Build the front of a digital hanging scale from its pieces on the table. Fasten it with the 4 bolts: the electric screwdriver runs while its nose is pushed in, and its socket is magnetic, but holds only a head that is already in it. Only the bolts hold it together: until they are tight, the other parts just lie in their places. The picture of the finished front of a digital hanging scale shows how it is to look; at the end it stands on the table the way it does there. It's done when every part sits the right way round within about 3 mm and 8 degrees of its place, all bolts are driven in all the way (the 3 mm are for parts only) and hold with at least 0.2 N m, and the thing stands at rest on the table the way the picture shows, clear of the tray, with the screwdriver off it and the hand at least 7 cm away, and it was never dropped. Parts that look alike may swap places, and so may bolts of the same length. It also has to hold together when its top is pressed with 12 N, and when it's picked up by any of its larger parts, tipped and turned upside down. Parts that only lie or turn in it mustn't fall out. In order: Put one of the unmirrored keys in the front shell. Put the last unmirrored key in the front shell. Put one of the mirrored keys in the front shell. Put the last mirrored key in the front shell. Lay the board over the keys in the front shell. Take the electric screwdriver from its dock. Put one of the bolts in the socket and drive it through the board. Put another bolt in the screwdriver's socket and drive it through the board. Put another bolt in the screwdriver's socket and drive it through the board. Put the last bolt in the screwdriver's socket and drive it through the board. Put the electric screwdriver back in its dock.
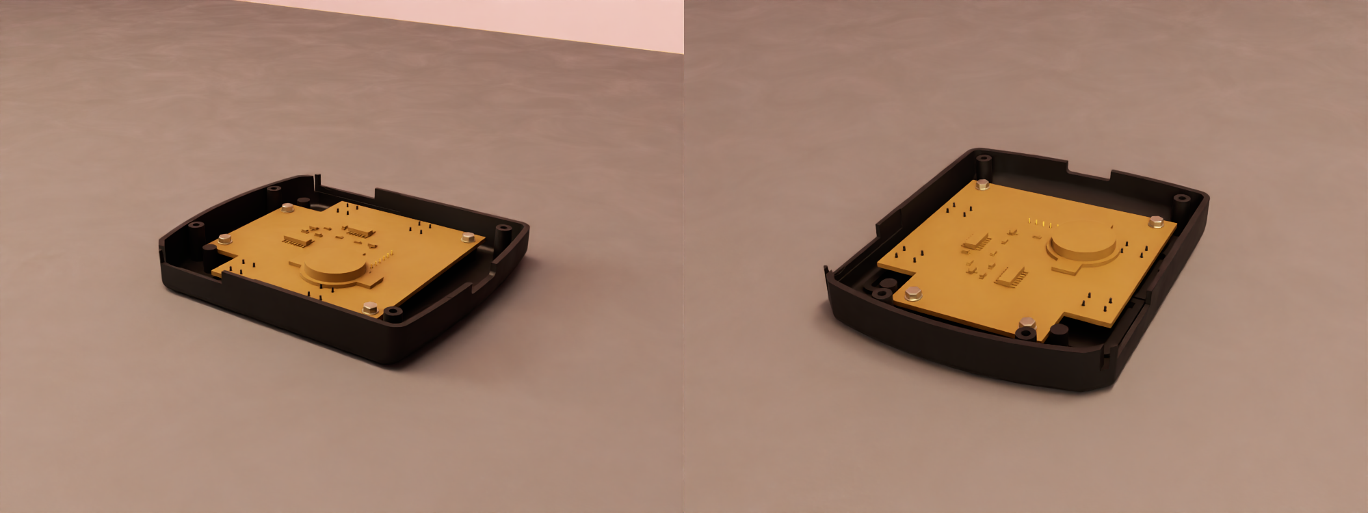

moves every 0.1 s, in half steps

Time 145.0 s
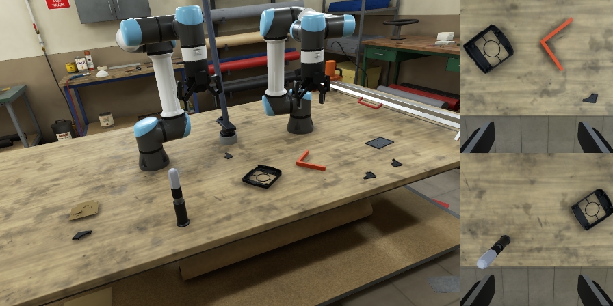C526 R472575488500600500594500534085 L569590516500600501594499534086

hold
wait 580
R501504504500502500481 L504504499500500500460
R501508511500504500500 L511510499500500500460
R503518524500508500500 L525522499500502500460
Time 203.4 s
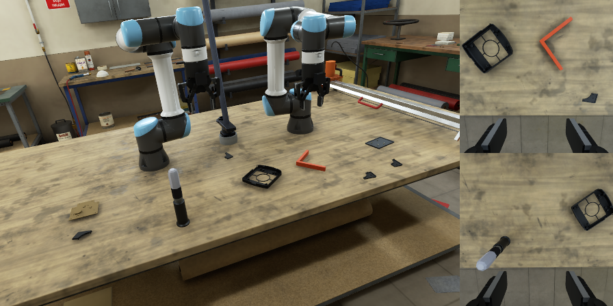C526 R472576489500600500595500533066 L570591516500600501594499534050

R505532539500514500500 L540538500500504500461
R508546555500518500500 L554554500500504500500
R509554566500524500500 L566566504500504500500
R511558573498526499500 L572574503500504500500
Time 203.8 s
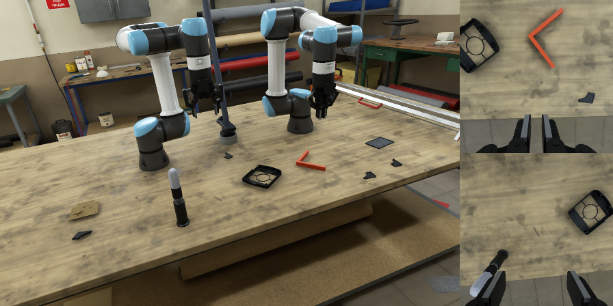C526 R473583498500600500597500522066 L579600516500600501595500532012

R512562577498526499500 L575576502500506500500
R512562577500528500500 L575576502499506497500
R512562575501528498500 L575572502499506497500
R510560576501526498500 L575570500
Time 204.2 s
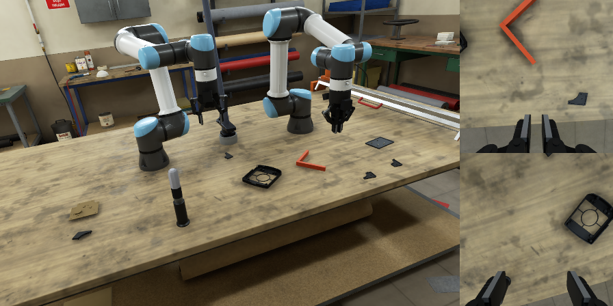C526 R476598517499600500600501499066 L597618516500600501596500527012

R508560576500526500500 L576570498498504499500
R510560576500526500500 L574574498498506499500
R512560575501526498500 L572574497499506497500
R511560574501528498500 L572574497501504498500
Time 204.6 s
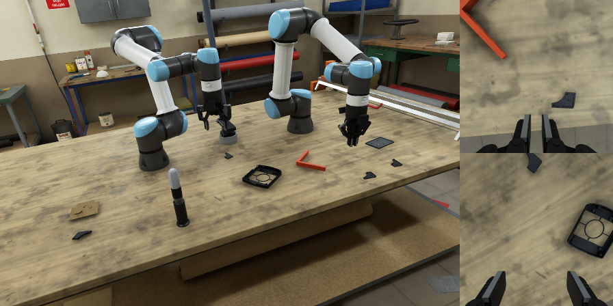C526 R479612533499600500598501479066 L614633516500600501597500524012

R511562574500528500500 L571576499500504500500
R510562576500526500500 L565572499498506499500
R509562580501526498500 L554564500
R509560580501526498500 L537550501499502497500
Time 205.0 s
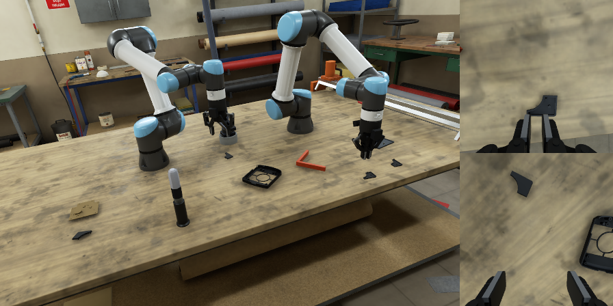C526 R480624548499600500592501461066 L626647516499600501598501520012

R509558578501526498500 L518536501
R512560577501526498500 L504520499
R512562577501528498500 L500508500
R510562576501528498500
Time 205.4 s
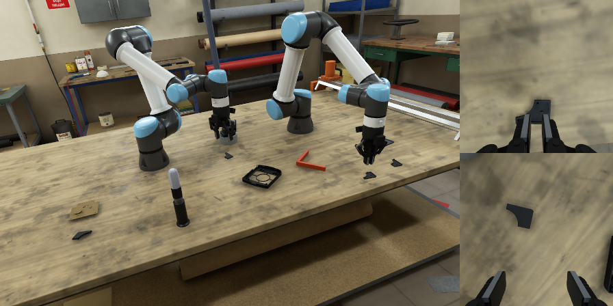C526 R483639567499600499581500441066 L630654516500600501598500520012

R507558573501526498500
R507556567503524499500
R507552552503520499500
R506544533501512498500
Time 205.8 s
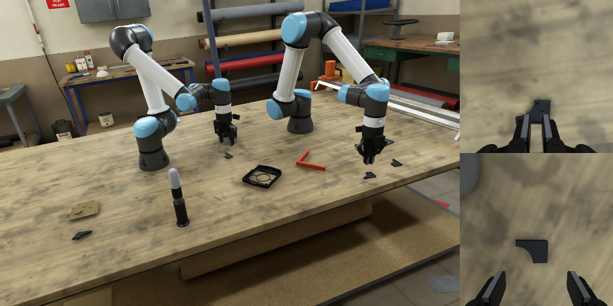C526 R484651581499600499569500428066 L630654516500600501598500520012

R504534516
R503518505
hold
R500502500
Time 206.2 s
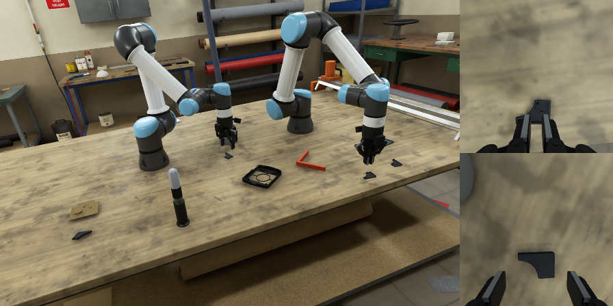C526 R485655583499600499568500426066 L630654516500600501598500520012

hold
hold
hold
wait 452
L500496500
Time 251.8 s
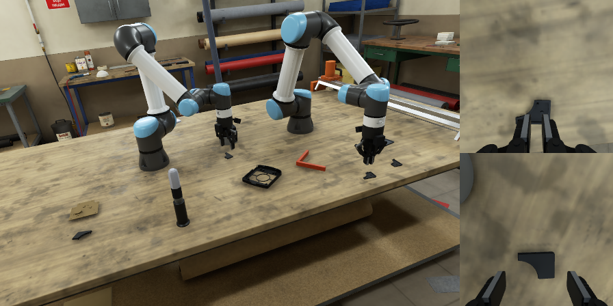C526 R485656583500600500568500426066 L630654516500600501598500520012

L500490500
L500478500
L501466498
L498452493
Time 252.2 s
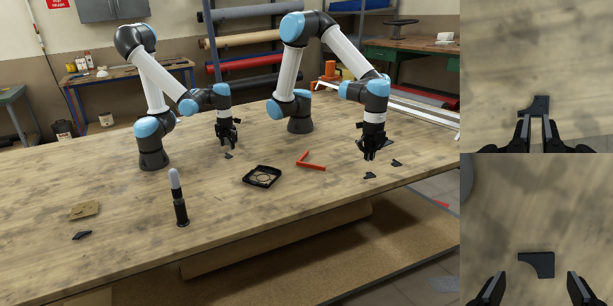C526 R485656583500600500568500426066 L630648516500600500598500520012

L493440487
L492436485
L494440486
L495452488
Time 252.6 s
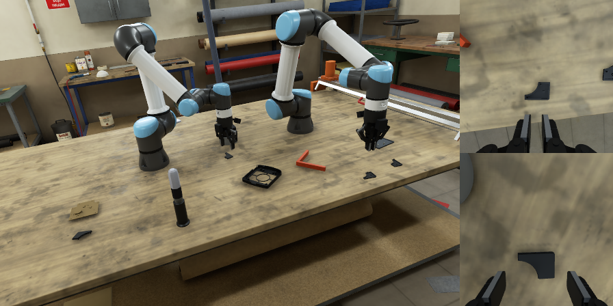C526 R485656583500600500568500426066 L628635513500600500598500520012

L496468492
L499482496
hold
hold
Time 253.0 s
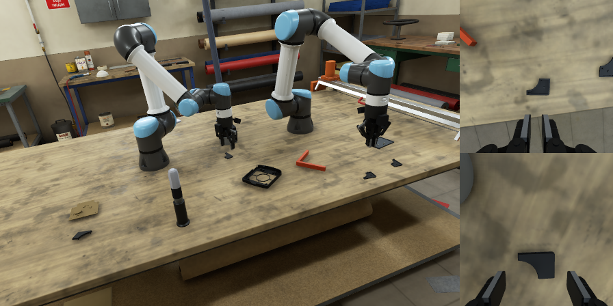C526 R485656583500600500568500426066 L628632512500600501598500520012

hold
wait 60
L500508500
L501520503
L503538505
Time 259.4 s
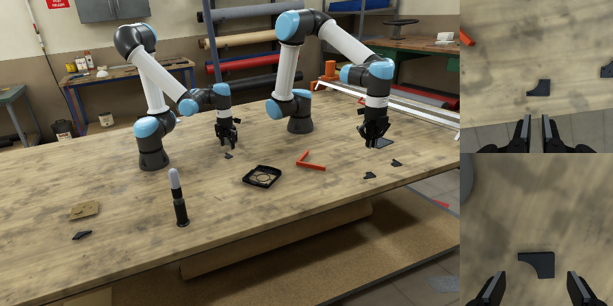C526 R485656583500600500568500426066 L628633512500600501598500520012

L505552506500502500500
L505562506
L506564506
L508562509
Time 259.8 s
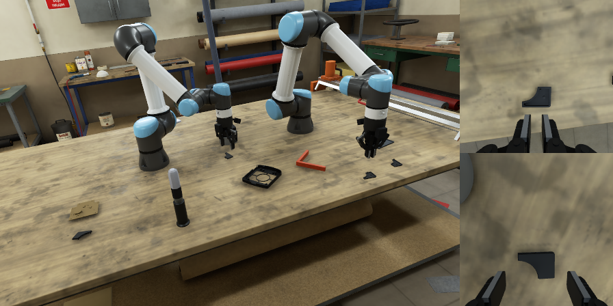C526 R485656583500600500568500426066 L629645513500600501598500519012

L507562511
L506560508
L505558506
L503546503
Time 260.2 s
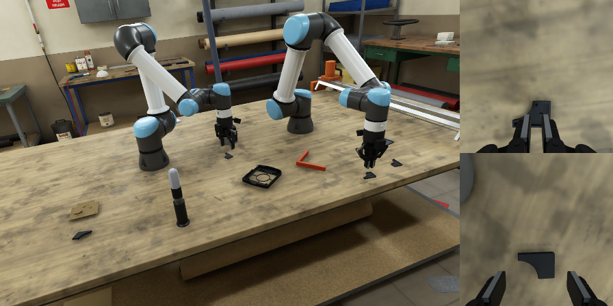C526 R485656583500600500568500426066 L631659515500600501598500519012

L499534502
L498520499
L498512499
L501506498
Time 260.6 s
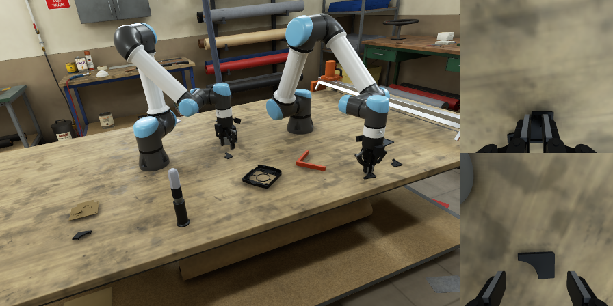C526 R485656583500600500568500426066 L630665515500600501598500519012

L500502500
hold
hold
hold
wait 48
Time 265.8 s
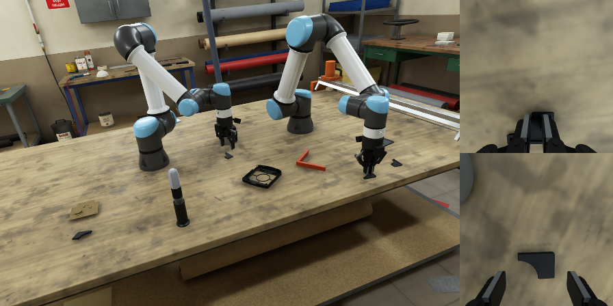C526 R485656583500600500568500426066 L630665515500600501598500519012

L500500500500500500488
hold
hold
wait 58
L500498500
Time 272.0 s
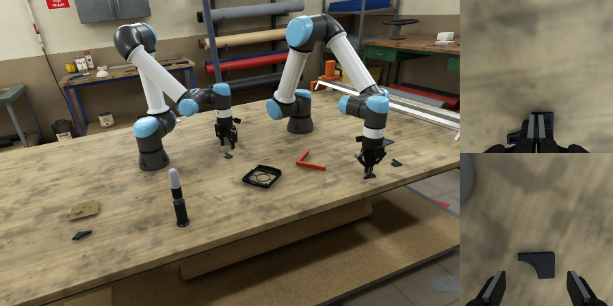C526 R485656583500600500568500426066 L630665515500600501598500519001

L501488498
L498476499500502500500
L489464501
L474460502502506501500
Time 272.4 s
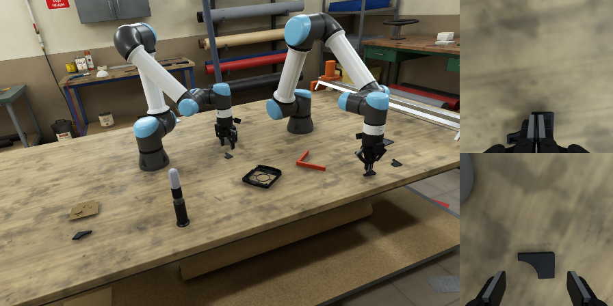C526 R485656583500600500568500426066 L630660515500600501598500518001

L445470502502512501500
L420482502502518501500
L406490505502522501500
L403490503504522501500
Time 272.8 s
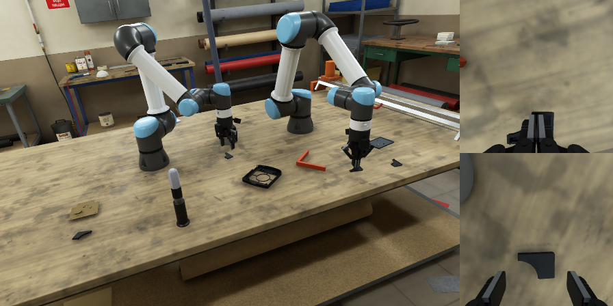C526 R485656583500600500568500426066 L614655516500600502600500506001

L403488503504522501500
L403486502501522503500
L399488502501522503500
L399490502503522503500
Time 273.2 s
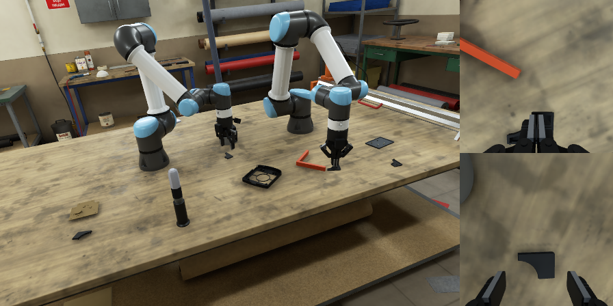C526 R485656583500600500568500426066 L593653517500600504599500489001

L402490499503522503500
L404492500503522503500
L406494505501522503500
L404496506501522503500
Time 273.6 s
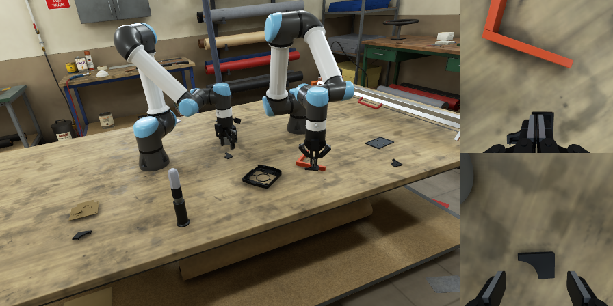C526 R485656583500600500568500426066 L572651517500600506596502473001

L405498504503520503500
L405500504503520503500
L405502504503522503500
L403502503501522503500
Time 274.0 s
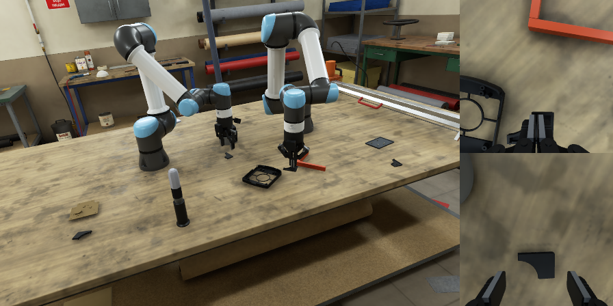C526 R485656583500600500568500426066 L554651518500600508592503460001

L405502502501522503500
L411504502501520503500
L429516501501516503500
L446528500501512504500
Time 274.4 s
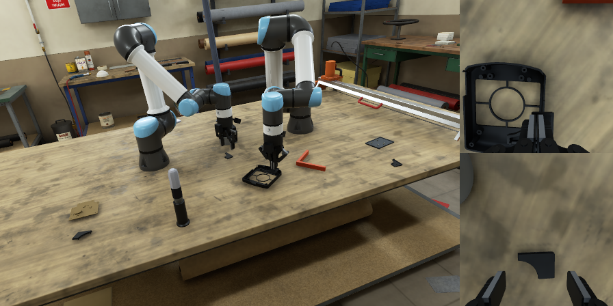C526 R485656583500600500568500426066 L532653518501600509583505445001

L471528499
L490522499
L501510498500500500500
L503504499
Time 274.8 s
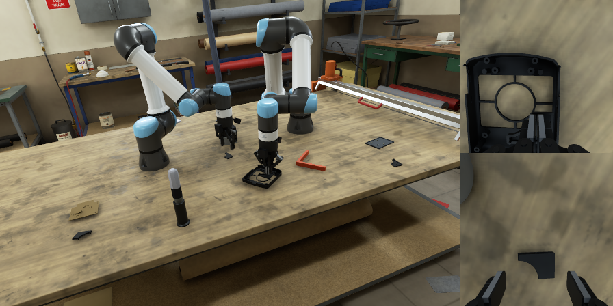C526 R485656583500600500568500426066 L528657518499600510582506443002

hold
hold
hold
hold
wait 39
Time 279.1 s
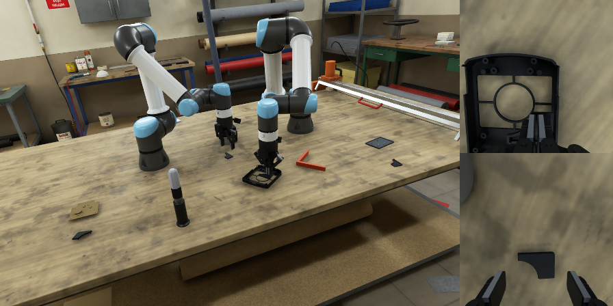C526 R485656583500600500568500426066 L529657518500600510582506443002

hold
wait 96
L498504499
L499512497
L499518497499500502500
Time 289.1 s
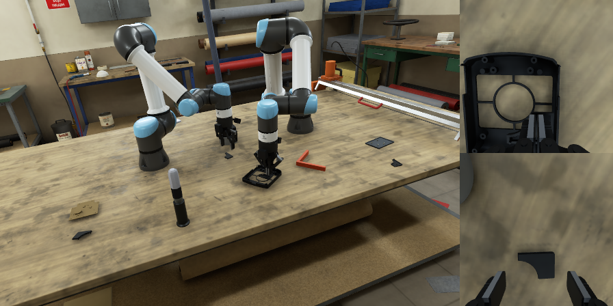C526 R485656583500600500568500426066 L528658518500600510582506443002

L498522499
L498520499
L498518499
L500514500
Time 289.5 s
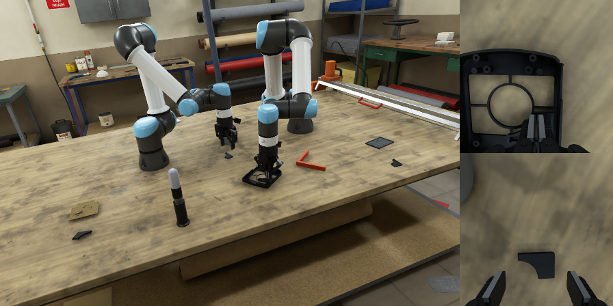C526 R485656583500600500568500426066 L528663518499600510582507443002

L502510501
hold
hold
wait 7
L501500498
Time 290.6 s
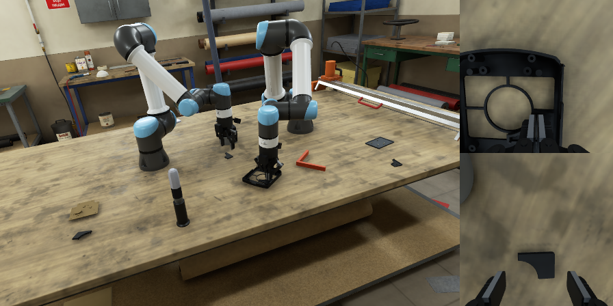C526 R485656583500600500568500426066 L528664518499600509582506443002

L501500496
L501500496
hold
hold
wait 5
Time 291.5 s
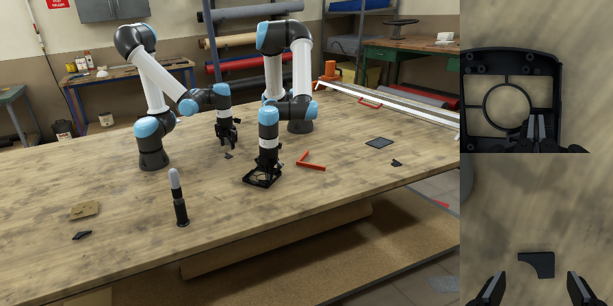C526 R485656583500600500568500426066 L528664517499600509582506443002

L500500500500498500514
L500500500500498500503
L500500500500500500500
hold
hold
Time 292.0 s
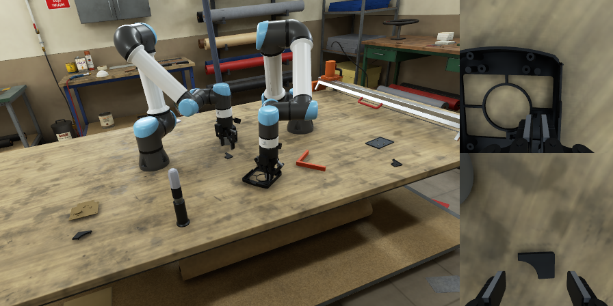C526 R485656583500600500568500426066 L528664517499600509582506443008

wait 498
R500506500
R501516498
R500530500
R500540500
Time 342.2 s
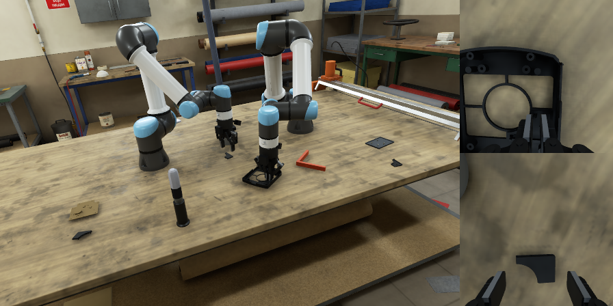C526 R485658583499600500568500426066 L528664517499600509582506443008

R500538500
R501528498
R500520500
R499514502
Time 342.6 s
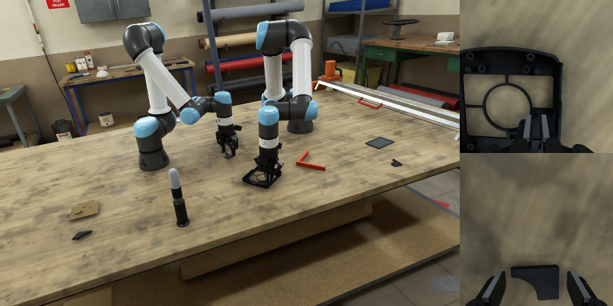C526 R485666583499600500568500426066 L528664517499600509582506443008

R501508503
hold
hold
hold
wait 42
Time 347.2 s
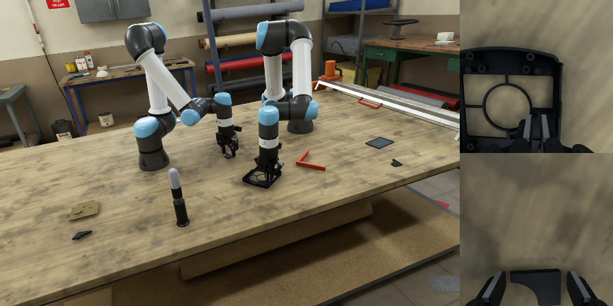C526 R485667583500600500568500426066 L528664517499600509582506443008

R500500500500500500483
hold
hold
hold
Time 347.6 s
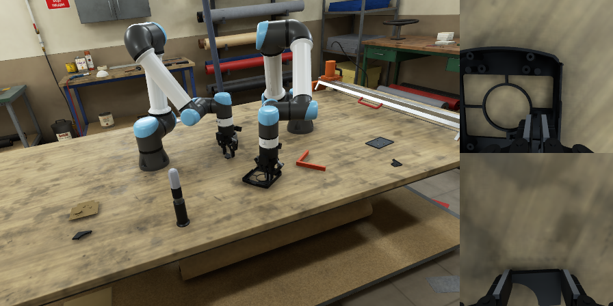C526 R485667583500600500568500426053 L528664517499600509582506443008

hold
R500500500500500500496
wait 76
R501496498 L500498500
R499486497 L498488499
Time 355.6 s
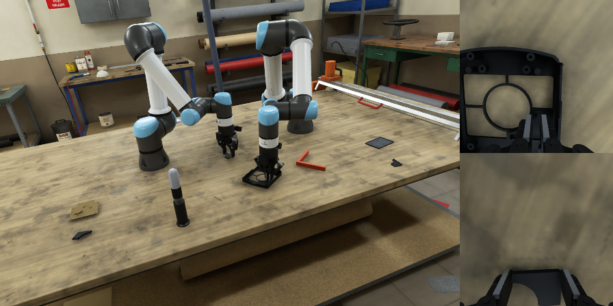C526 R485666583500600500568500426053 L528664517499600510582506443008

R499474497 L498474499
R501456496 L497458501
R504450495504504499500 L498448506497500501500
R506460494509514497500 L498442512487502507500
